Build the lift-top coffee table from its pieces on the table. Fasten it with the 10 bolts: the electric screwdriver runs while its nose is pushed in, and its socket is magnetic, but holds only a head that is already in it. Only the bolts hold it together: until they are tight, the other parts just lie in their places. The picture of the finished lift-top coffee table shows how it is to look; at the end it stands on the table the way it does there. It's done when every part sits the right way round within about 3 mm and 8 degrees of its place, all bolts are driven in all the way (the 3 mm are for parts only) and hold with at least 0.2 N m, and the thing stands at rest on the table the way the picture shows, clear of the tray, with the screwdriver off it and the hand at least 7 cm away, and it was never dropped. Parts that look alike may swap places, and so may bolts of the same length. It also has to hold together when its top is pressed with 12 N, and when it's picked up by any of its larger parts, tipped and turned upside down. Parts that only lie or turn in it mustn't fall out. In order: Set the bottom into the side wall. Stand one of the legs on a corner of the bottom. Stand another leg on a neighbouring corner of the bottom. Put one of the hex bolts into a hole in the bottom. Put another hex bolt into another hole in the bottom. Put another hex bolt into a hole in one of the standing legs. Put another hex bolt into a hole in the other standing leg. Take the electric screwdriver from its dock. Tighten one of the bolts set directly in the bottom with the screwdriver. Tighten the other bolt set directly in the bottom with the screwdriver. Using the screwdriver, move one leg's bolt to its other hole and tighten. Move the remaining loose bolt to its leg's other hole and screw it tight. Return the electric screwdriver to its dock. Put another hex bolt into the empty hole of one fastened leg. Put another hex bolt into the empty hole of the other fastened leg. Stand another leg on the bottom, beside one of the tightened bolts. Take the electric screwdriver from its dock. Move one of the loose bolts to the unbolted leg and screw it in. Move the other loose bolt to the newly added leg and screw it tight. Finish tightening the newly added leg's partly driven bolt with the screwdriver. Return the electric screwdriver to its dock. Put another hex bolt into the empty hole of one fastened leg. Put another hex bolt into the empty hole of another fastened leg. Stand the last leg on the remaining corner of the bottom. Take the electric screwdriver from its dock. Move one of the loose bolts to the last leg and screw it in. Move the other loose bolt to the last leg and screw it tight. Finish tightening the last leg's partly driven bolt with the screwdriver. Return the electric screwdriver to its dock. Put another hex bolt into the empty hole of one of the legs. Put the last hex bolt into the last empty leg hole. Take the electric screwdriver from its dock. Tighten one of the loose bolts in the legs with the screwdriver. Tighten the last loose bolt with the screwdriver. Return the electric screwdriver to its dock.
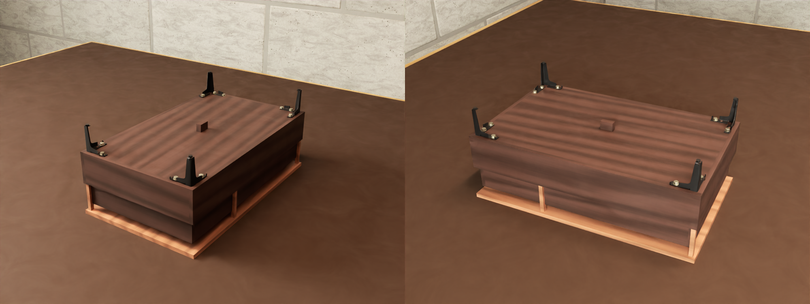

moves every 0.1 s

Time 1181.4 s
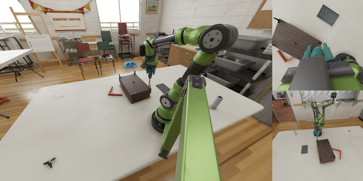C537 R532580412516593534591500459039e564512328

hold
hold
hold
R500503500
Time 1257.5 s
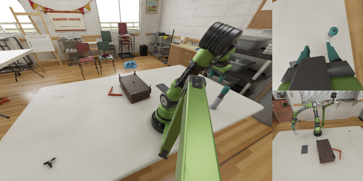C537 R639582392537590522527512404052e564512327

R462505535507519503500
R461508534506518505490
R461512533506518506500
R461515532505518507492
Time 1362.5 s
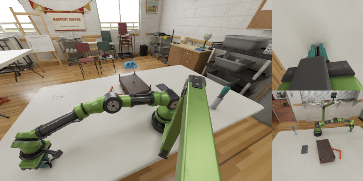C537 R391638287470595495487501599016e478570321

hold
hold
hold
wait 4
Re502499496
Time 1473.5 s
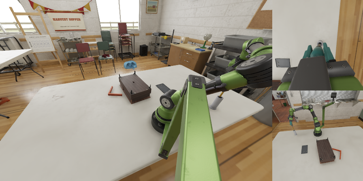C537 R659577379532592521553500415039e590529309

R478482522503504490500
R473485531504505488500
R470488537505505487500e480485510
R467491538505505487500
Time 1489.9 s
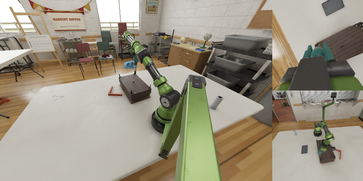C537 R507579472536593506515500401039e516545400

R500502499
R500501500
R500501500
R500502500
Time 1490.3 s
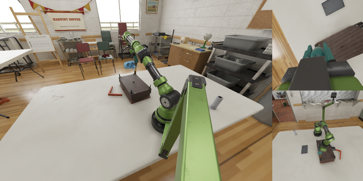C537 R507580472536593506515500401039e515545399

R500502500
R500502499
hold
hold
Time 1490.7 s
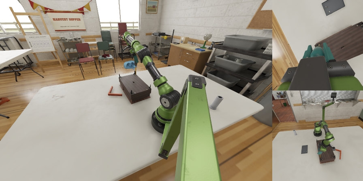C537 R507580472536593506515501401039e515544399

R500502500
hold
hold
hold
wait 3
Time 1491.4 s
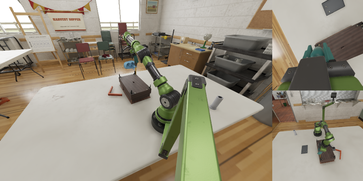C537 R507580472536593506515501401039e515544399

Re495504499
hold
hold
hold
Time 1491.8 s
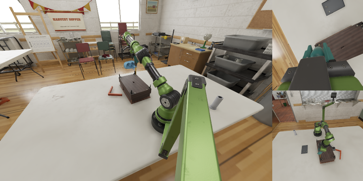C537 R507580472536593506515501401039e514545399

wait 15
R500501500
R500500500
R500498500500500500500
R501497500
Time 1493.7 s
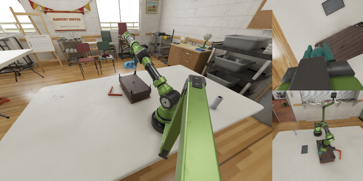C537 R507580472537593506515500401039e514545399

R501495500
R501493500
R500493500
R500493500
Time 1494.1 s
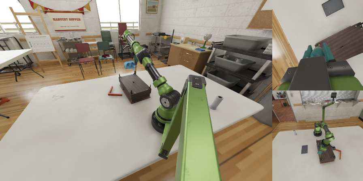C537 R507578472536593506515500401039e515546400

R500495499
R500497500
hold
R500500500
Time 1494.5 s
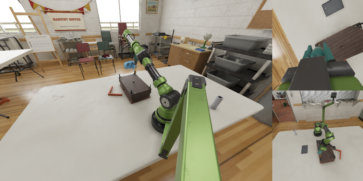C537 R507577472537593506515500401039e515547401

hold
hold
hold
hold
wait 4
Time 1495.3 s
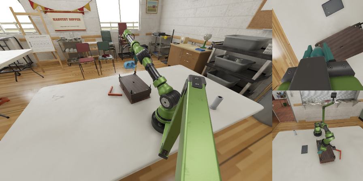C537 R507577472536593506515500401039e515547401

hold
hold
hold
hold
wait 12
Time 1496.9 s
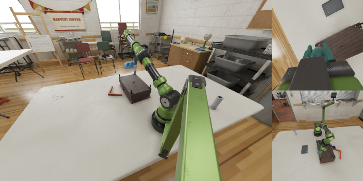C537 R507577472536593506515500401039e515547401

hold
hold
hold
hold
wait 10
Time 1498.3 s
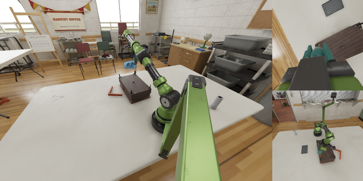C537 R507577472536593506515500401039e515547401

hold
hold
hold
hold
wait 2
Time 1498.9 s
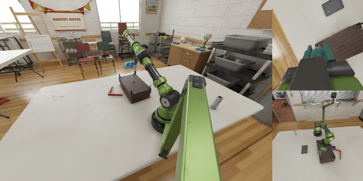C537 R507577472536593506515500401039e515547401

hold
hold
hold
hold
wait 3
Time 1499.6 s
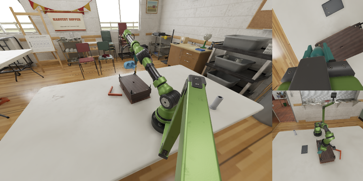C537 R507577472536593506515500401039e515547401

hold
hold
hold
hold
hold
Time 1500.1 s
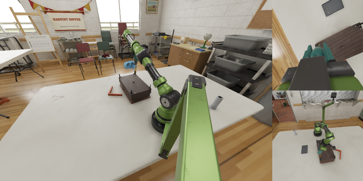C537 R507577472536593506515500401039e515547401

hold
hold
hold
hold
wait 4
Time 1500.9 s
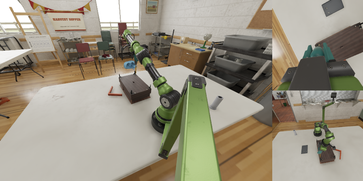C537 R507577472536593506515500401039e515547401

hold
hold
hold
R500499499
R497495490498503502500
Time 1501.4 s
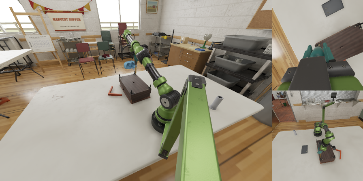C537 R507577471536593505515500401039e515547401

R493490479497506505500
R490487467495508508500
R488486457493510509500
R488486452492509508500
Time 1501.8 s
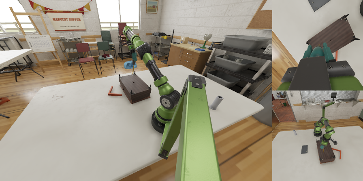C537 R502571456525597494502493400039e515537392

R489488451492507507500
R491491450493504505500
R492493448495502503500
R493496448497499501500
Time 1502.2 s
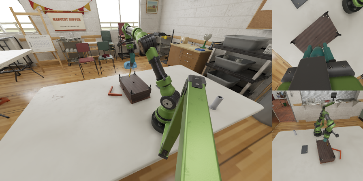C537 R498568435518597485498485401039e517523375

R495498448499497499500
R496501449501495496500
R497503451504493493500
R498506455507492492500
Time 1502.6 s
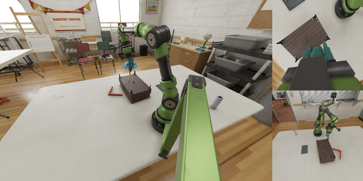C537 R497569413527596491506489401039e526514358

R500508459509492492500
R501508467509494492500
R501507475507495493500
R501504486504497496500
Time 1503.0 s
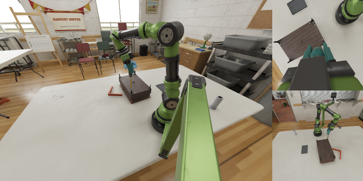C537 R497573400537593505514500401039e536510350

R500501495
hold
hold
hold
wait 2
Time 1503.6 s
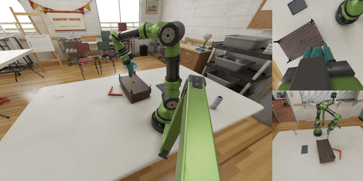C537 R497573400537593506515500401039e536510349

hold
hold
hold
hold
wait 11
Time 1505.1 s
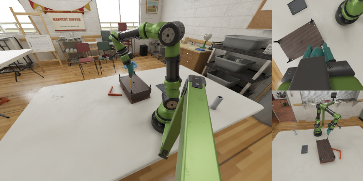C537 R497573400537593506515500401039e536510349

hold
hold
hold
hold
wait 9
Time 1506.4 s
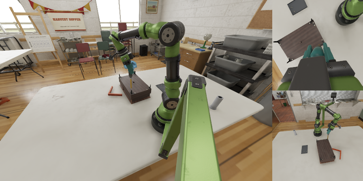C537 R497573400537593506515500401039e536510349

hold
hold
hold
hold
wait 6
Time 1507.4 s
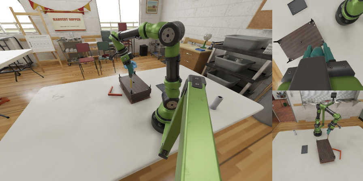C537 R497573400537593506515500401039e536510349

hold
hold
hold
hold
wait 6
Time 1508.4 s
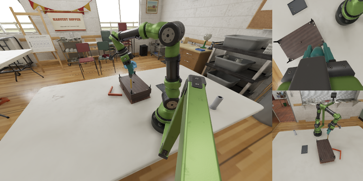C537 R497573400537593506515500401039e536510349

hold
hold
hold
hold
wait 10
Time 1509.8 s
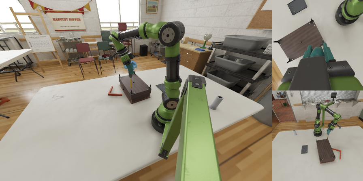C537 R497573400537593506515500401039e536510349

R499501499
R497504495
R495507492
R496509493
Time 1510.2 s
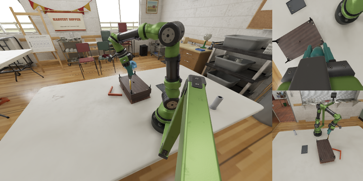C537 R496574398537593506515500401039e536510349

R498509496
R499505498
hold
hold
hold
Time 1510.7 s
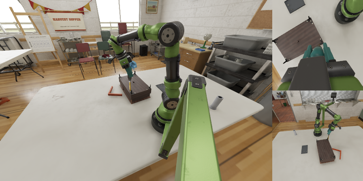C537 R495577397537593506515500401039e536510349

hold
hold
hold
hold
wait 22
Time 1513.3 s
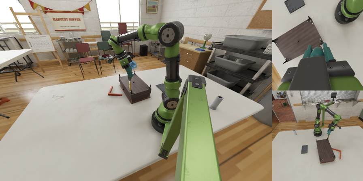C537 R495577397537593506515500401039e536510349

hold
hold
hold
hold
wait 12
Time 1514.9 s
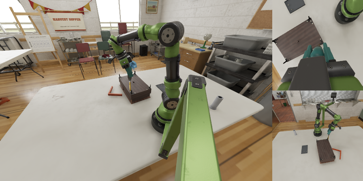C537 R495577397537593506515500401039e536510349

hold
hold
hold
hold
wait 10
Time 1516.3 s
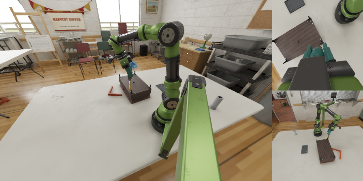C537 R495577397537593506515500401039e536510349

hold
hold
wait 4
R499500500
R499501501
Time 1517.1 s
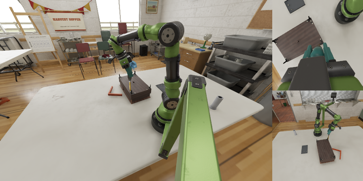C537 R495577397537593506515500401039e536510349

hold
hold
hold
hold
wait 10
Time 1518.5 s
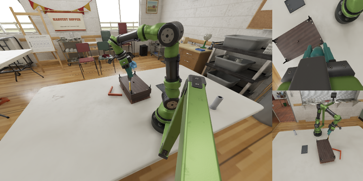C537 R495578397537593506515500401039e536510349

hold
hold
hold
hold
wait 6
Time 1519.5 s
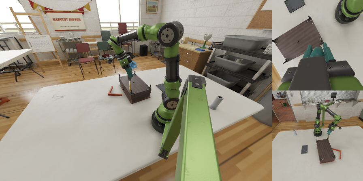C537 R495578397537593506515500401039e536510349

hold
hold
R500500500
R500501500
R500501500
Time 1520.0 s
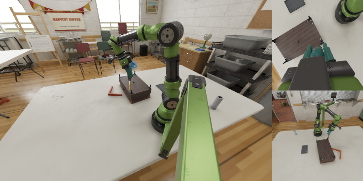C537 R495578397537593506515500401039e535510349

R500501500
R500501500
R500501500
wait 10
R500500500
hold
hold
hold
hold
hold
hold
hold
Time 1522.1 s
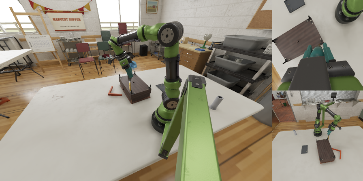C537 R495578397537593506515500401039e535510349

Re502500504
hold
hold
hold
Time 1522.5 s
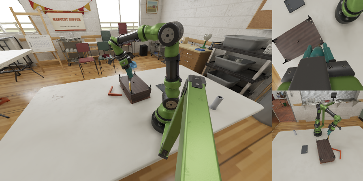C537 R495578397537593506515500401039e536510350

hold
hold
hold
hold
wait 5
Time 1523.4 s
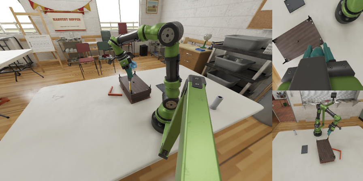C537 R495578397537593506515500401039e536510350

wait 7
R500498500
R500497500
R500497500
hold
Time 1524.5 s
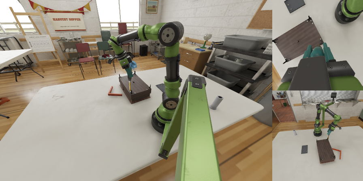C537 R495578397537593506515500401039e536510350

hold
hold
hold
hold
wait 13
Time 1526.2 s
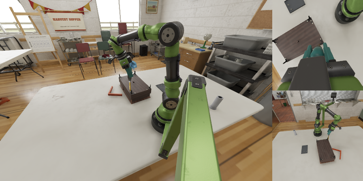C537 R495578397537593506515500401039e536510350

hold
hold
hold
hold
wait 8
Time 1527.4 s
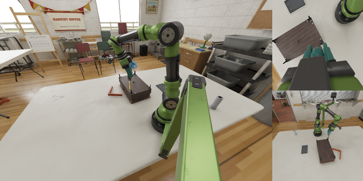C537 R495578397537593506515500401039e536510350

hold
hold
hold
hold
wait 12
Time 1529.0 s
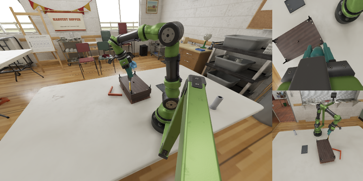C537 R495578397537593506515500401039e536510350

hold
hold
hold
hold
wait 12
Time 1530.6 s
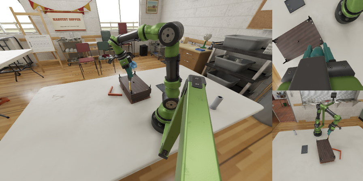C537 R495578397537593506515500401039e536510350

hold
hold
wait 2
R500501500
R500502500
